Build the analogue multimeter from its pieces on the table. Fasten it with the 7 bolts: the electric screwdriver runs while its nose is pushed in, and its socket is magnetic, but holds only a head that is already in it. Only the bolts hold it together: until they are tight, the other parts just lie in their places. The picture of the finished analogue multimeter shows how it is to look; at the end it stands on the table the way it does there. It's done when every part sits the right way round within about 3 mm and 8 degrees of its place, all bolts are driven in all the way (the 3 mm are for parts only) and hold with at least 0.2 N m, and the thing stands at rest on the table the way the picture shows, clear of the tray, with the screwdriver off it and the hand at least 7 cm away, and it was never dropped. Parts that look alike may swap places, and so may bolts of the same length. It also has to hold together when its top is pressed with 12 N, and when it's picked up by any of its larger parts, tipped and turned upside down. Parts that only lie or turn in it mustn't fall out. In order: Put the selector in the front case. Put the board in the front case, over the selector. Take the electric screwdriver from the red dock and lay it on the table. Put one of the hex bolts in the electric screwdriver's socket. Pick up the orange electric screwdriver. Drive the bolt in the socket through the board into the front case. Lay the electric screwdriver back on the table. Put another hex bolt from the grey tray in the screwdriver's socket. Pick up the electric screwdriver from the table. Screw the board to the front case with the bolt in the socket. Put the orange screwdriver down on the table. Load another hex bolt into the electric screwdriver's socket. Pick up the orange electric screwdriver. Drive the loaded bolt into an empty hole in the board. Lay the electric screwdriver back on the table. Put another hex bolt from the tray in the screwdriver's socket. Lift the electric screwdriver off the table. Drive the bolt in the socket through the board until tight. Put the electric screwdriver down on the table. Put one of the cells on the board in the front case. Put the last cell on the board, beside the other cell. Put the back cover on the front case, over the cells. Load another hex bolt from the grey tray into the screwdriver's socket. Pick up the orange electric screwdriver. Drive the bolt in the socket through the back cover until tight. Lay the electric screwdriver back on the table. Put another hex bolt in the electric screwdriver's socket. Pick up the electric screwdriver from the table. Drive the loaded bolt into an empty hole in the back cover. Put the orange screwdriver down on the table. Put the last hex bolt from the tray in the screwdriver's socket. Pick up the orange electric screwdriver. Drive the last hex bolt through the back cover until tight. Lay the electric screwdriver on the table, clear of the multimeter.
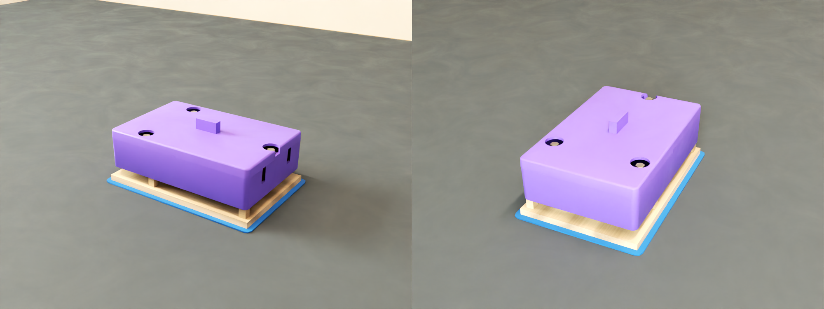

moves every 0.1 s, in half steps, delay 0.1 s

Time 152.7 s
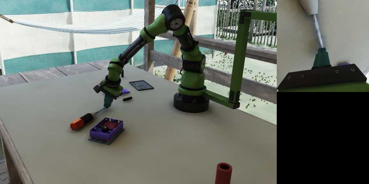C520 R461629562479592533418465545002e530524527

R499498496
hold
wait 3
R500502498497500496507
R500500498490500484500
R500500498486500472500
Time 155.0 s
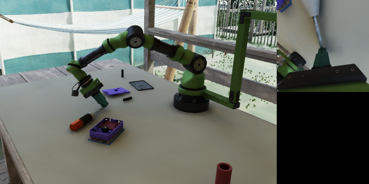C520 R461628560563578494429560537002e493548553

R502502498486502474500
R499500496493500485500
hold
hold
hold
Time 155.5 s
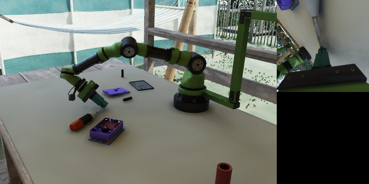C520 R461628560576564488441575530002e487559560

hold
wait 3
R501500496504500509500
R501500496511500522514
R499500496517500531508
R497500496517502533516
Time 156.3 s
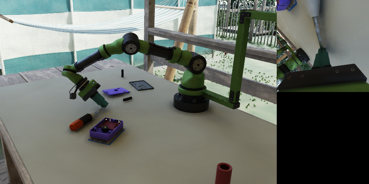C520 R461628560569572491434567534002e490554557

R497500496512502526500
hold
hold
hold
hold
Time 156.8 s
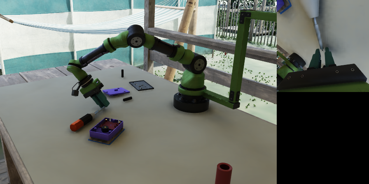C520 R460628560558581496426555539018e495545551

hold
hold
hold
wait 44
R494490501
R488478501
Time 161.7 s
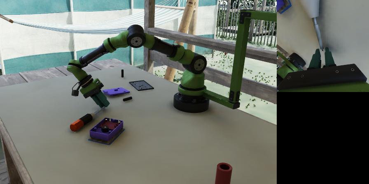C520 R460628560558581496426555539018e495545551

R482472494505498503500
R483468485509498504532
R474470465520496510500
R463478442532494516500
R459486423537492523500
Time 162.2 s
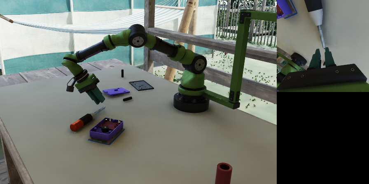C520 R455621554553584506422546542018e496544548

R462490416538492527500
R466496415537492529500
R473504418533494530500
R477508429526494527500
R482510444519496521500
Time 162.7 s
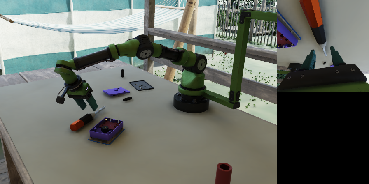C520 R446620532530587538412510547050e502552530

R489508466509498512500
hold
hold
R500500500500500500500
hold
hold
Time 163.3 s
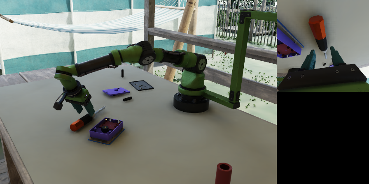C520 R444621526523587544411500546050e503557526

hold
hold
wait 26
R500510500
R498524502
R498532502
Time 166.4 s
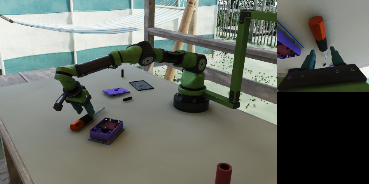C520 R444622527523587544411500546050e503557526

R498532502
R500528500
R500526500
R500518500
hold
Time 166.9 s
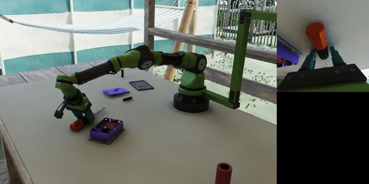C520 R444630527523587544411500546050e502561525

hold
R500498500500500500460
R500498500500500500460
R500500500500500500460
hold
R500500500500500500460
R500500500500500500490
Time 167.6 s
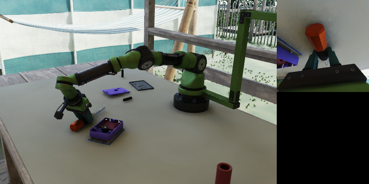C520 R443630527523587544411500546033e502562525

R500500500500500500490
R500500500500500500490
hold
hold
hold
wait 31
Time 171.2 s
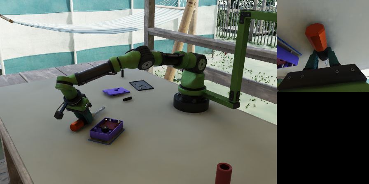C520 R443630527523587544411500546033e502562525

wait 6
R500484498498500500500
R501462496496498499500
R502442491486496501500
R504438489472492502500
R506438482458488503500
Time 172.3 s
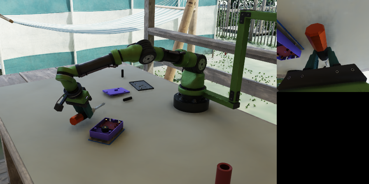C520 R444622526522590538410503544033e504556526

R510438478449486502500
R513438473446486503500
R515440472442484504500
R514442470440482506500
R515442472439482509500
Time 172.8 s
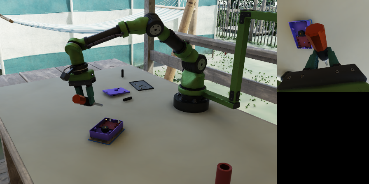C520 R447605518515598487404518522033e513528540

R517444472439484509500
R517446474441484510500
R517448474441484510500
R515450474439484513500
R512454477441486512500
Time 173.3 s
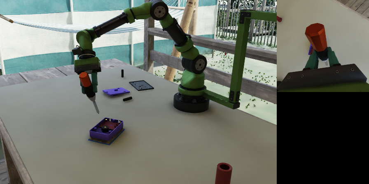C520 R451592512511580441401514500033e517518552

R510458481447490511500
R511470485457492509500
R510486488465494509500
R507496492477496507500
R504498497
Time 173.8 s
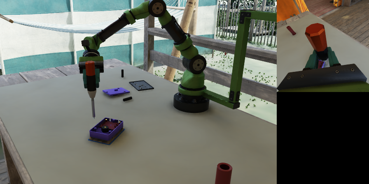C520 R454584508510551414401501489033e516517561

hold
hold
hold
hold
hold
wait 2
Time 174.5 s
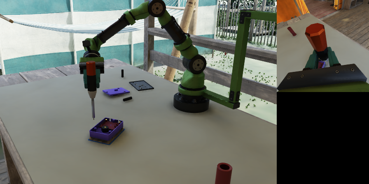C520 R454584507510550414401500489033e515517562

hold
hold
hold
hold
hold
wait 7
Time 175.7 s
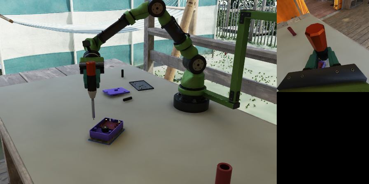C520 R454584507510550414401500489033e515517562

hold
hold
hold
hold
hold
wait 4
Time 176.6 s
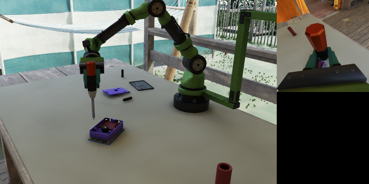C520 R454584507510550414401500489033e515517562

hold
hold
hold
hold
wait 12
R506500499
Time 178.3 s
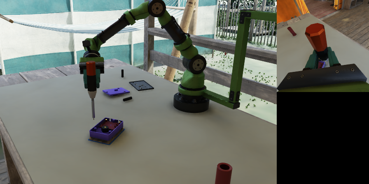C520 R454584507510550414401500489033e515517562

R510500498
R511500496
R511502496
R512502498
R512500498
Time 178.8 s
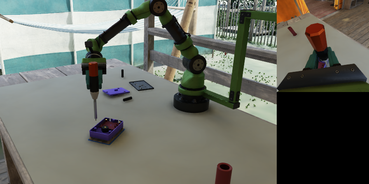C520 R457585506510550414401500489033e517516562

R511500496
R511500496
R510500498
R510500498
R509502496
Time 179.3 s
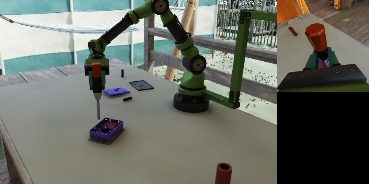C520 R459585506510550414401500489033e519514562

R505506497
R500510500
R498512500
R500510500
R500508500
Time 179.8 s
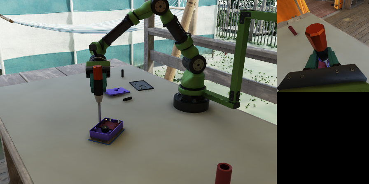C520 R460588505510550414401500489033e518515561

hold
hold
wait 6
R500500500
R502502500
R504504499
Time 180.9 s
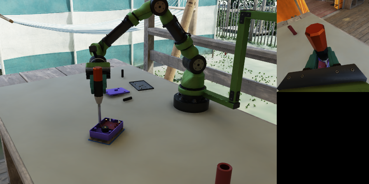C520 R460589505510550414401500489033e518515561

R504506499
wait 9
R502506500
R502508502
R501510504
hold
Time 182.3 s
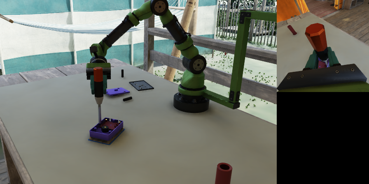C520 R461590505509549414401499489033e517515561

hold
R498504502
R499504504
hold
R498504502
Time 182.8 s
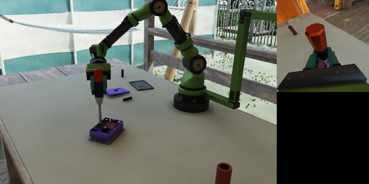C520 R461590505510549413401500489033e517516561

R496504501502500500500
hold
R498504500
hold
R500504500
R502504500
hold
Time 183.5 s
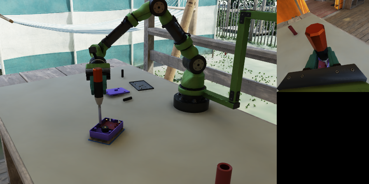C520 R460590505510549413401501489033e517516561

R502504500
R502504502
R503504504
R501504506
R499504504
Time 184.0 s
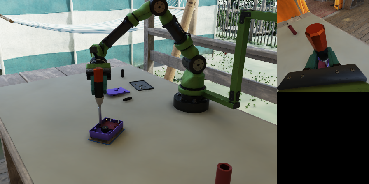C520 R461590505510549413401500489033e517515561

R496504503
hold
R496502501
R498502498
R497502496
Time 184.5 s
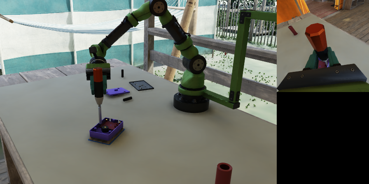C520 R460590506510549413401501488033e517516562

R499502496
hold
R502504498
R504504499
R506504501
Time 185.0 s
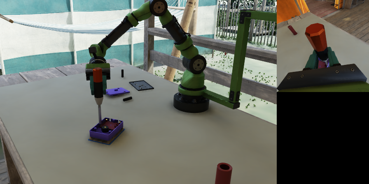C520 R460590505510549414401501489033e517516561

R505504503
R503504504
R501504506
R499504504
R497504505
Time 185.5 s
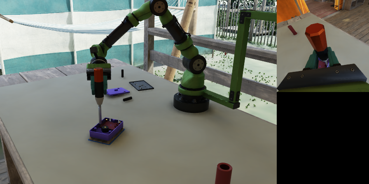C520 R461590506510548413401499489033e517516562

R495504503
R494504501
R496504499
R500504500
hold
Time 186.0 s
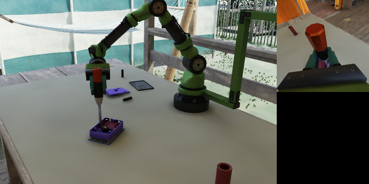C520 R460590505511548413401501488033e516516561

hold
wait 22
R500504502
R502506502
R502508502
R500508502
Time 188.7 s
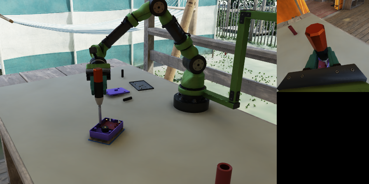C520 R460590505510549413401500489033e517516561

hold
hold
R498502500
hold
R498502500
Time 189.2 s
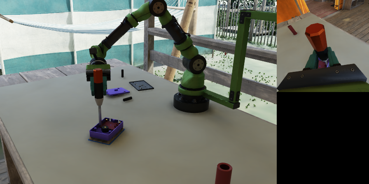C520 R460591505510549413401500489033e516516561

R498502498
hold
R500502498
hold
R502502500
R502502502
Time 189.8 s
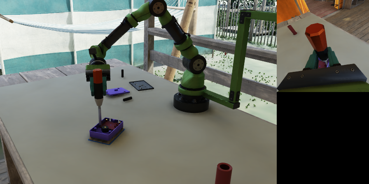C520 R460591505510549413401501489033e516516561

R502502502
R503502504
R501502504
R499502504
R496502503
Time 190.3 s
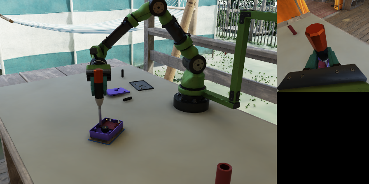C520 R461591506510548413401500489033e517516562

R496502503
R496502501
hold
R498502498
R498502498
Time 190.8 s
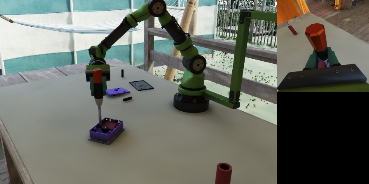C520 R460591505511548413401501488033e516517561

R499502496
R502502498
R504500499
R504500501
R505502503
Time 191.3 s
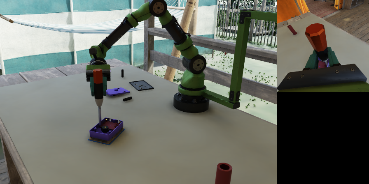C520 R460591505510549413401500489033e516516561

R505502505
R503502505
R499502506
R497502505
R495502505
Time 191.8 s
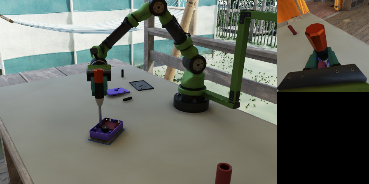C520 R461591506510548413401499489033e517516562

R495500503
R494500501
R496500499
R497502496
R500500500
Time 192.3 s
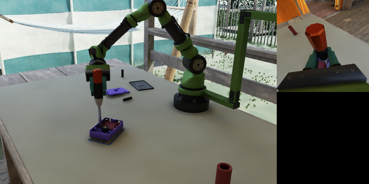C520 R460591505511548413401501489033e516517561

R503500504
hold
hold
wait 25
R502502502
R502506500
